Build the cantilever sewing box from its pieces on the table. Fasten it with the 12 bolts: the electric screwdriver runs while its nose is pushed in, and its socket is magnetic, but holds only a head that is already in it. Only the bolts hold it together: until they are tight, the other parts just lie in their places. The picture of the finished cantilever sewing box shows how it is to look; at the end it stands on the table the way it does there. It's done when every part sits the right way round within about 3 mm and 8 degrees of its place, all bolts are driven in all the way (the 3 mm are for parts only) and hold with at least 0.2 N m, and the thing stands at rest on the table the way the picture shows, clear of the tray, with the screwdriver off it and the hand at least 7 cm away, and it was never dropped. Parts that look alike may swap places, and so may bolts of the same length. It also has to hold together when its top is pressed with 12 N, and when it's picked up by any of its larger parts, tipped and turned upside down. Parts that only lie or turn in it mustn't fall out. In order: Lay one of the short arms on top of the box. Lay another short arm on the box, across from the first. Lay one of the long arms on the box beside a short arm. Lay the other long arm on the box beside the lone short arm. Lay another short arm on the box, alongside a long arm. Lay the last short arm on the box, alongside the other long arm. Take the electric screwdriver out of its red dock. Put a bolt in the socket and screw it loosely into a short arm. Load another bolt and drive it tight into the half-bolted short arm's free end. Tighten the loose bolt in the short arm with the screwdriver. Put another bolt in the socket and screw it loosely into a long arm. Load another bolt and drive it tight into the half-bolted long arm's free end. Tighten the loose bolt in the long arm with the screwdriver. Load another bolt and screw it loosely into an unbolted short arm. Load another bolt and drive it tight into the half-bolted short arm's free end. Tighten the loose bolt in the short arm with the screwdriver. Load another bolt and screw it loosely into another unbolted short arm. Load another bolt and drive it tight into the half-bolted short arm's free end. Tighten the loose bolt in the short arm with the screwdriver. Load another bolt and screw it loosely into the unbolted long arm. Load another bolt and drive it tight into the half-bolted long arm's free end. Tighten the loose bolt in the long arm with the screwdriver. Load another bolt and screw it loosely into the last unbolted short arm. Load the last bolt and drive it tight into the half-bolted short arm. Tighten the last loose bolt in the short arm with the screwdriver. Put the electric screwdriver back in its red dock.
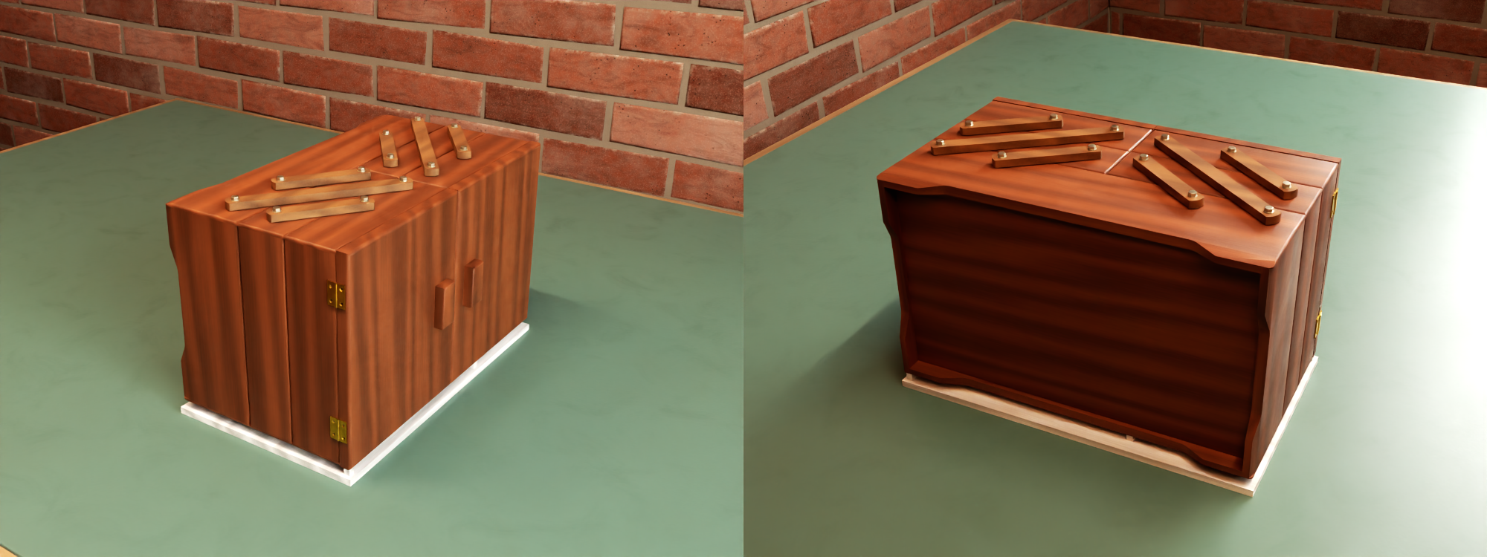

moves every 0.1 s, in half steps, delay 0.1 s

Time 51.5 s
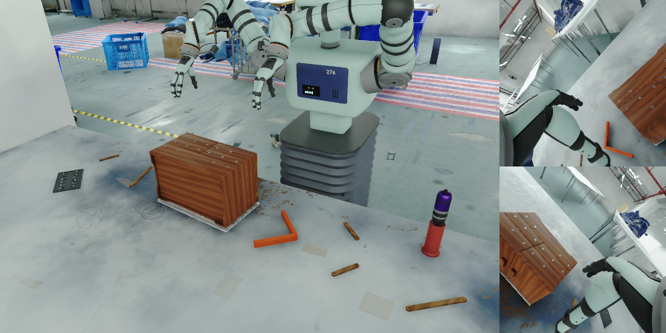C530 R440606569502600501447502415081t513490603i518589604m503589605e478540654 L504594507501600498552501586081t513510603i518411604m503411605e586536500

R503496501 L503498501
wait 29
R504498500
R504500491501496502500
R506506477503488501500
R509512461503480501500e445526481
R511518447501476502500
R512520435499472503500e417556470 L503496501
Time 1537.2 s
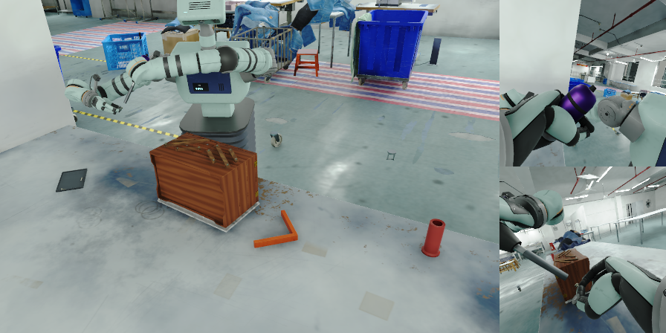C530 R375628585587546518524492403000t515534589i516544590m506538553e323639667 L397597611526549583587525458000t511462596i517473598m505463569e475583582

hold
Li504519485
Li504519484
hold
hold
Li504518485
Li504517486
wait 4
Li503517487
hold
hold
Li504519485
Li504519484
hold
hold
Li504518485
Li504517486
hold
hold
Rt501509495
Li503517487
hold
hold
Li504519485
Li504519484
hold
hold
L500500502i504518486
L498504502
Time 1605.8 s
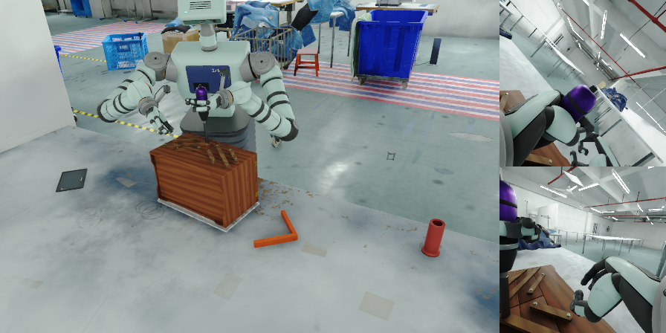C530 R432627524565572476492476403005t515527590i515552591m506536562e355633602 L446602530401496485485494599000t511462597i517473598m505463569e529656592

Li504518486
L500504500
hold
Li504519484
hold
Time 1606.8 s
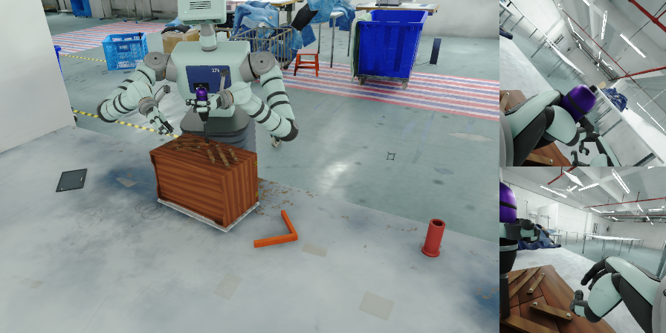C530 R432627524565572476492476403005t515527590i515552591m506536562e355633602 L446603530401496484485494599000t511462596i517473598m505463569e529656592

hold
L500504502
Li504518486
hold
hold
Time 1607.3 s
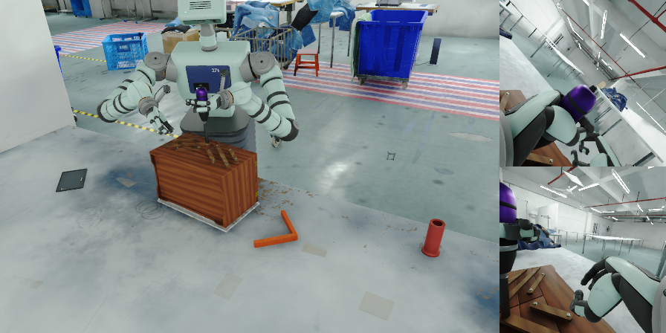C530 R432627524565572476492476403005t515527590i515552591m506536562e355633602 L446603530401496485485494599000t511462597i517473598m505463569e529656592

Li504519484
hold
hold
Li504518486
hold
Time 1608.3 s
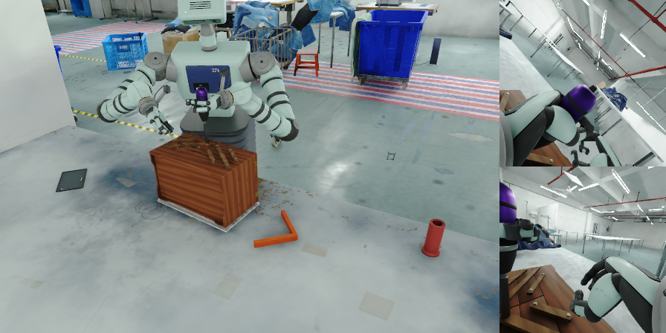C530 R432627524565572476492476403005t515527590i515552591m506536562e355633602 L446603530401496485485494599000t511462597i517474597m505463569e529656592

hold
hold
Li504519484
hold
hold
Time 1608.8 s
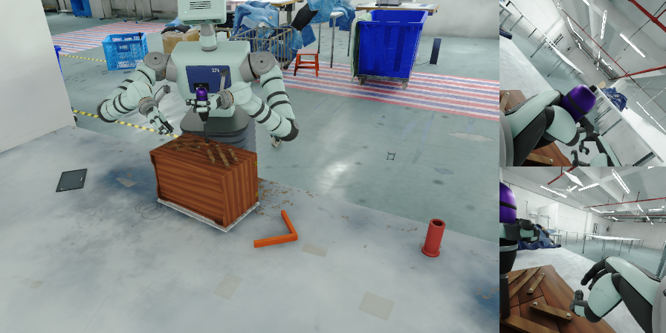C530 R432627524565572476492476403005t515527590i515552591m506536562e355633602 L446603530401496485485494599000t511462597i517473598m505463569e529656592

Li504518486
hold
hold
Li504519484
hold
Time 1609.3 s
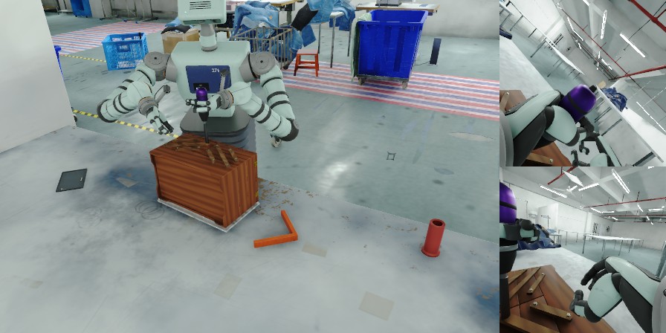C530 R432627524565572476492476403005t515527590i515552591m506536562e355633602 L446603530401496485485494599000t511462596i517473598m505463569e529656592

hold
Li504518486
hold
hold
Li504519484
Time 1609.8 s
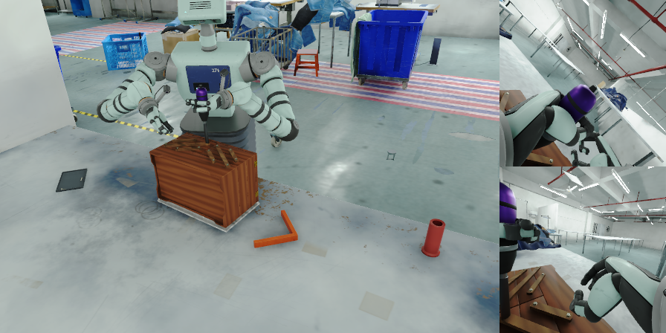C530 R432627524565572476492476403005t515527590i515552591m506536562e355633602 L446603530401496485485494599000t511462596i517473598m505463569e529656592

hold
hold
Li504518486
hold
hold
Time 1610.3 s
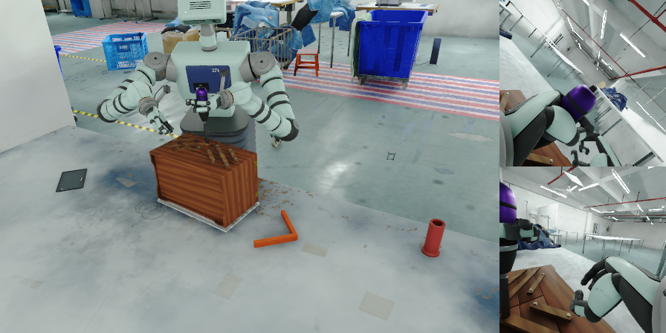C530 R432627524565572476492476403005t515527590i515552591m506536562e355633602 L446603530401496485485494599000t511462597i517473598m505463569e529656592

Li504519484
hold
hold
Li504518486
hold
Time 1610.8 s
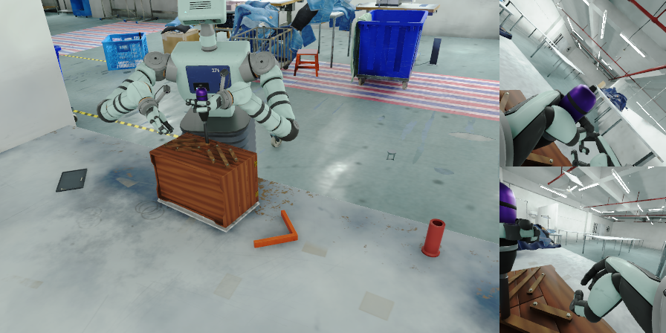C530 R432627524565572476492476403005t515527590i515552591m506536562e355633602 L446603530401496485485494599000t511462597i517474597m505463569e529656592

hold
Li504519484
R494496502498500502500 L500500500
R482492503498500506500 L500496500
R466486502499500512500 L500490500i504518486
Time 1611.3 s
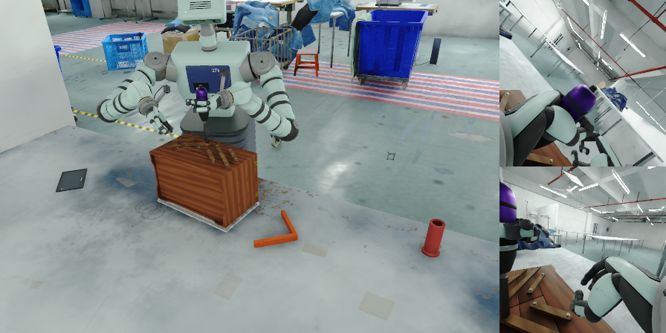C530 R430627524564573476492475403005t515527590i515552591m506536562e354633602 L446603530401496485485494599000t511462597i517474597m505463569e529656592

R448480503497500520500 L500480500
R438476505497500524500 L494470500502500504500
R432472508497500524500 L484458501502500504500i504519484
R430472508497500524500 L468456498506500506500
R434474506497500524500 L449460491508500508500
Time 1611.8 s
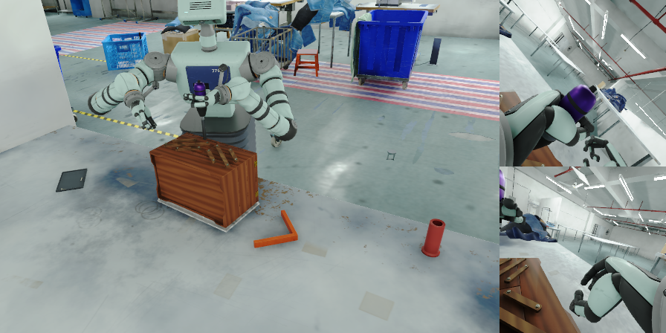C530 R414622524549583474497471404005t515527590i515552591m506536562e344623606 L444596529401493484485491598000t511462597i517473598m505463569e524652587

R448480503497500520500 L433472488511500509500i504518485
R464486500497500514500 L425484486513498509500i504517486e425486486
R480490501498500508500 L425498484513498509500
L433508486511498509500
L447518489508498508500e460500502
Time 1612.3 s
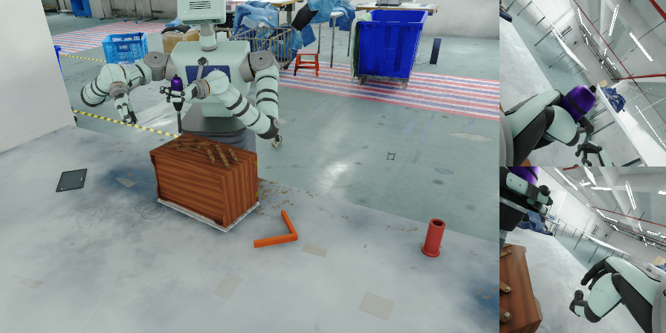C530 R402618524537589472501469405005t515527590i515552591m506536562e340618609 L424592524402486483487479597000t511462597i517474597m505463569e504649584

L468526492508498506500e490500499
L486524495i503517487
L496514498502500502500
L500504504
L502500504i504519485
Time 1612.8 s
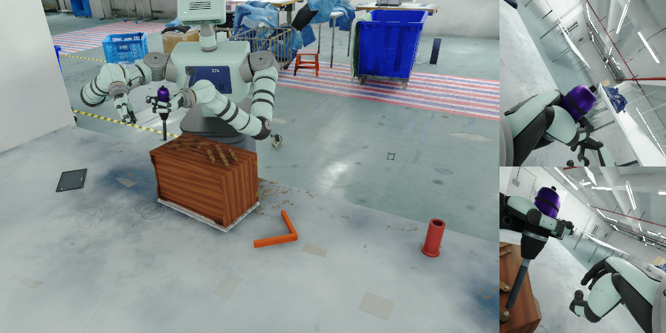C530 R403618524537589472501469405005t515527590i515552591m506536562e340619609 L418598522403482482487474596000t511462596i517473598m505463569e502650585

Li504519484
hold
hold
Li504518485
Li504517486
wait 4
Li503517487
hold
hold
Li504519485
Li504519484
hold
hold
Li504518485
Li504517486
hold
hold
hold
Li503517487
hold
hold
Li504519485
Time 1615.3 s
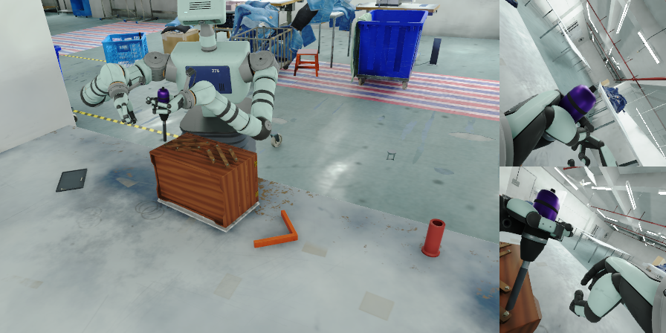C530 R403619524537589472501469405005t515527590i515552591m506536562e340619609 L418598522403482482487474596000t511462596i517473598m505463569e502650585

Li504519484
hold
hold
Li504518485
Li504517486
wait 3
Li503517487
hold
hold
Li504519485
Li504519484
hold
hold
L504500502i504518485e510496497
L506504502i504517486
L506504502
L504502502
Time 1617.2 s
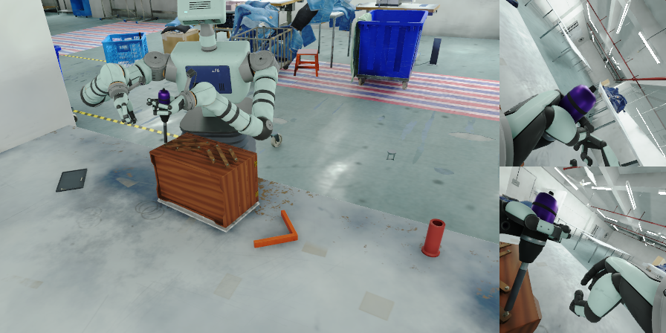C530 R403619524537589472501469405005t515527590i515552591m506536562e340619609 L418600521403482482487474596000t511462597i517474597m505463569e504650585

L502502502
L500502504i503517487
L500502504
L502504502
Li504519485
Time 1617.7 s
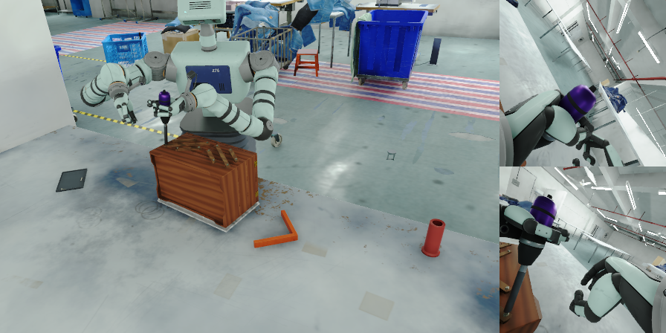C530 R403618525537589472501469405005t515527590i515552591m506536562e341619609 L418601522403482482487474596000t511462596i517473598m505463569e504651586

L500502502
L496500506i504519484
L494500508
L495498510
L495498510i504518486
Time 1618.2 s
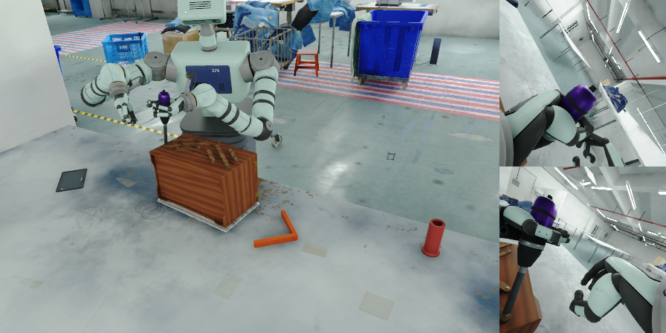C530 R403619524537589472501469405005t515527590i515552591m506536562e341619609 L417601523403483482487474596000t511462597i517474597m505463569e503651586

hold
L496500508498500498500
L491498519490500493500i504519484
L483498527479500487500
L480500531477500483500
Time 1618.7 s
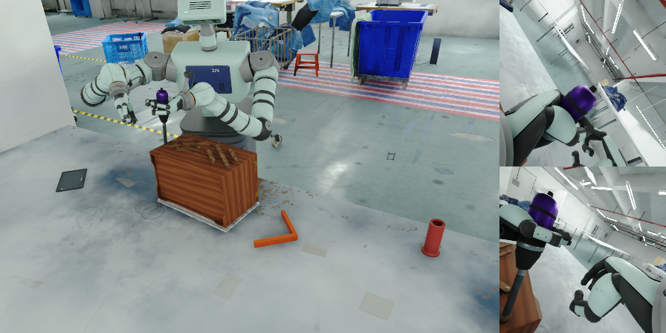C530 R403619524537589472501469405005t515527590i515552591m506536562e341619609 L415601526402488484486484598000t511462597i517474597m505463569e503651586

L483500527479500485500i504517486
L493500514488500493500
hold
hold
hold
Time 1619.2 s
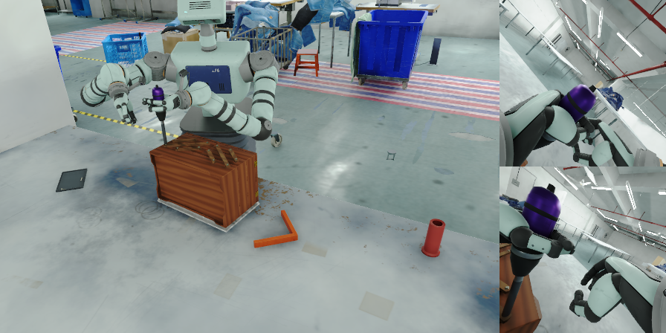C530 R403619524537589472501469405005t515527590i515552591m506536562e341619609 L412601530401494485485495599000t511462597i517474597m505463569e503651586

Li503517487
hold
hold
Li504519485
hold
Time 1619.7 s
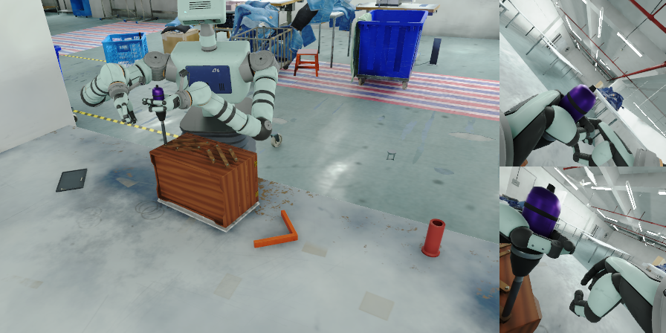C530 R403619524537589472501469405005t515527590i515552591m506536562e341619609 L412601530401494485485495599000t511462596i517473598m505463569e503651586

Li504519484
hold
hold
Li504518486
hold
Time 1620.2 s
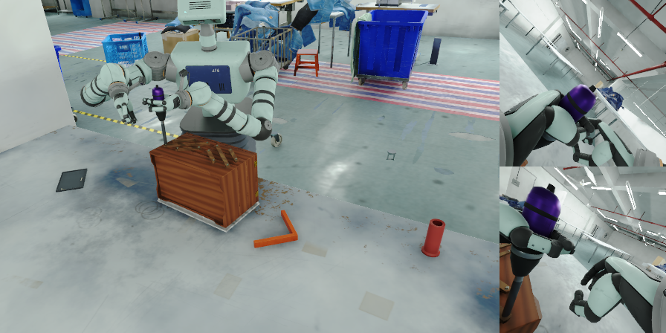C530 R403619524537589472501469405005t515527590i515552591m506536562e341619609 L412601529401494485485495599000t511462597i517474597m505463569e503651586

hold
Li504519484
R500498502t500499500i500501500
R492504506502506500500 L502502500
R481512515502512498500 L502504500i504517486
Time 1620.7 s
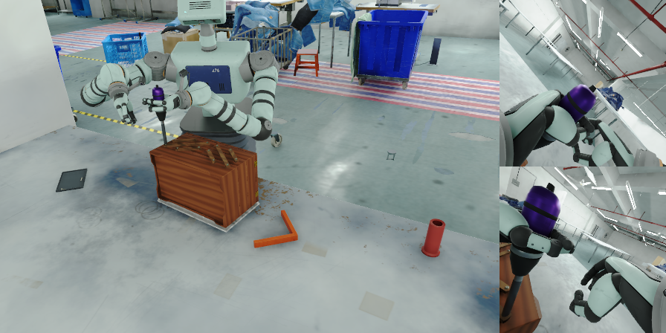C530 R402619525536589472500470405006t515526590i515553591m506536562e340619609 L412601529401493485485495599000t511462597i517474597m505463569e503651586

R463524528504520498500 L502506500
R450534537506528498500 L502506500
R442542541508532496500 L502506500
R438546541508534496500 L502506500
R438548539508536496500 L502506500i503517487
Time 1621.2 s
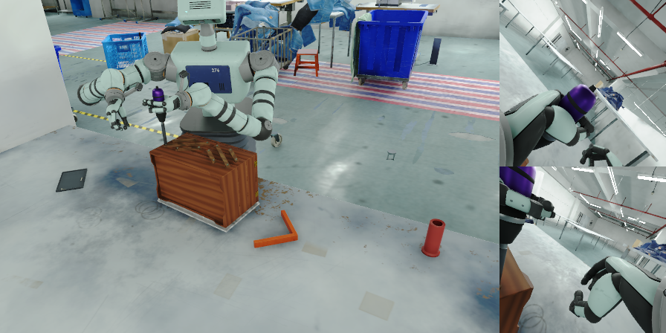C530 R387630534532589467474475407006t515526590i515553591m506536562e331621621 L412602530401494485485495599000t511462597i517474597m505463569e503652586

R438548539508536496500
R438546539510536495500 L504506500
R438546539510536495500 Li504519485
R438548537508536498500
R440550537508536498500
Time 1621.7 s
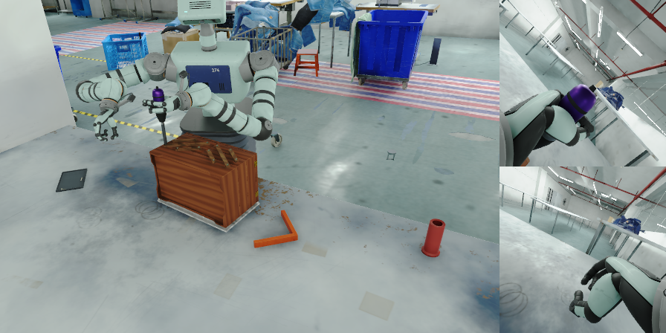C530 R370643545524590464443483420006t515526590i515553591m506536562e324623635 L412602530401494485485495599000t511462596i517473598m505463569e503652586

R440550537510536495500
R440550537510536495500
R440550537508536496500 L504506500
R440550537508536496500
R440550537510536497500
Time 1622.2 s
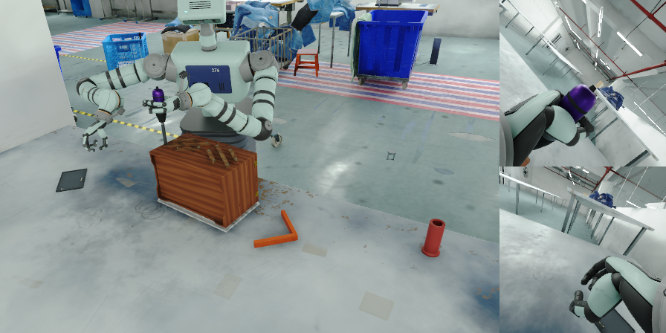C530 R353658555517592464419492443006t515526590i515553591m506536562e321623645 L412602530401494485485495599000t511462597i517473598m505463569e503652586

R440550537510536497500
R442552537508536496500
R444552537508536496500 L504506498
R444552537508536498500
R446554535508536498500
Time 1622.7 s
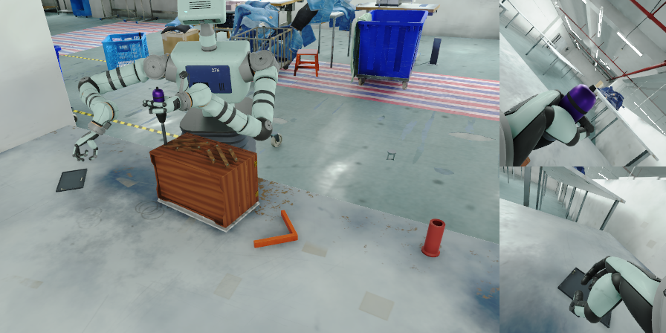C530 R336673565508594466404499473006t515526590i515553591m506536562e320625652 L412603530401494485485495599000t511462597i517473597m505463569e503652586

R455554528508532498500 Li504518486
R467550520506526498500 L504506500
R483536511504518498500
R494522506502510500500 Li504519484
R500508502
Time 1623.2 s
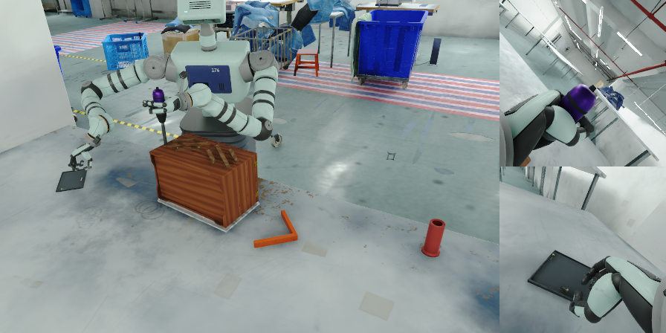C530 R328685570504595469400502494006t515526590i515553591m506536562e321630653 L412603530401494485485495599000t511462596i517473598m505463569e503652587

hold
L504506498i504518486
hold
hold
L504508498i504519484
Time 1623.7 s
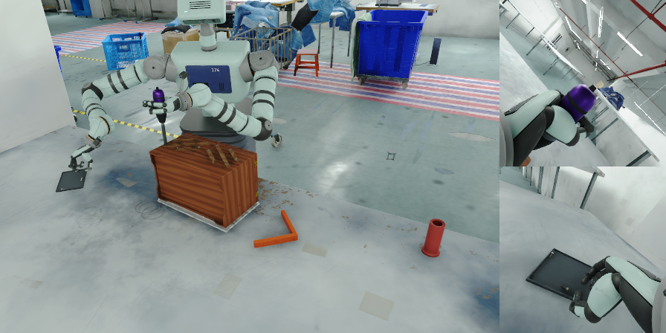C530 R328685570504595469400502494006t515526590i515553591m506536562e321631653 L412603530401494485485495599000t511462596i517473598m505463569e503652587

hold
hold
Li504517486
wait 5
Li503516487
L504504500
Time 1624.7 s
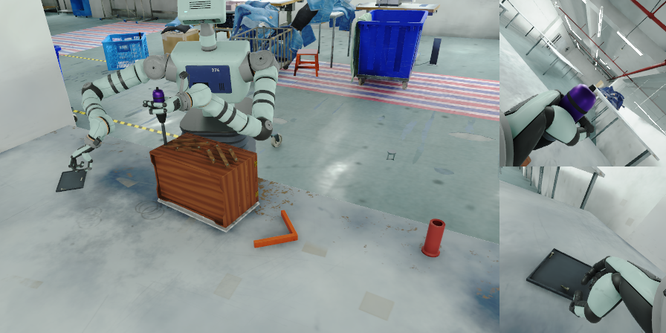C530 R328685570504595469400502494006t515526590i515553591m506536562e321631653 L412603530401495485485495599000t511462597i517474597m505463569e504652586

L504500500e502502502
L504492500
L504486500
L504484500
L504478502
L504476506
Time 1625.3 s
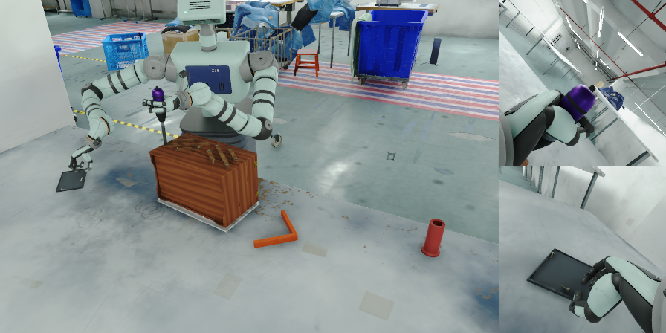C530 R328686570504595469400502494006t515526590i515553591m506536562e321630653 L412601529401493485485494599000t511462597i517474597m505463569e503650585

L502484506
hold
L502496502t514485493
hold
L502496502
hold
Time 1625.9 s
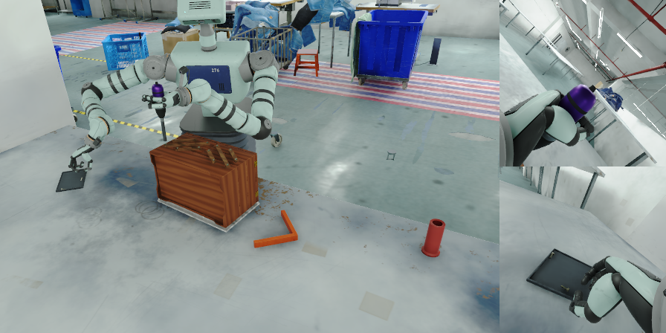C530 R328686570504595469400502494006t515526590i515553591m506536562e321630653 L412598529401493485485494599000t511462596i517474597m505463569e503650585

hold
hold
hold
hold
hold
hold
hold
hold
hold
hold
Li503516488
hold
hold
Li504518485
hold
hold
Li503517487
hold
hold
Li504519485
hold
hold
hold
hold
hold
hold
hold
hold
hold
hold
hold
hold
Li504517486
hold
hold
hold
Li503516487
hold
Lt514485494
hold
hold
hold
hold
hold
Lt514485493
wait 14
R502498498
R501502490
